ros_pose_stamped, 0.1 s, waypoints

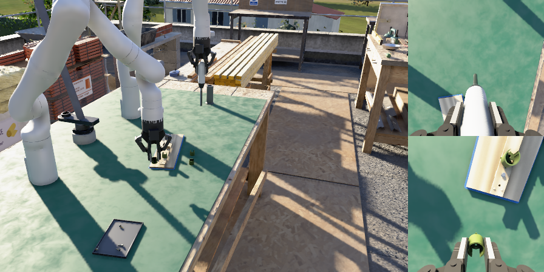R 435 -183 92, 0 0 -100, 87 50 0, 19. L 449 311 291, 0 1 -100, 100 9 0, 32. Camera 958 -1223 702, -28 86 -42, 95 31 1
right_pose: {position: {x: 0.4347, y: -0.1834, z: 0.0924}, orientation: {x: 0.501, y: 0.866, z: -0.002, w: 0.000}}
right_gripper: {position: 0.0194}
left_pose: {position: {x: 0.4491, y: 0.3112, z: 0.2910}, orientation: {x: -0.674, y: -0.739, z: -0.003, w: 0.001}}
left_gripper: {position: 0.0318}

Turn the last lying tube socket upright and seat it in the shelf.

right_pose: {position: {x: 0.4293, y: -0.1514, z: 0.1177}, orientation: {x: 0.703, y: 0.711, z: -0.002, w: 0.000}}
right_gripper: {position: 0.0003}
left_pose: {position: {x: 0.4490, y: 0.3107, z: 0.2918}, orientation: {x: -0.674, y: -0.739, z: -0.003, w: 0.000}}
left_gripper: {position: 0.0000}
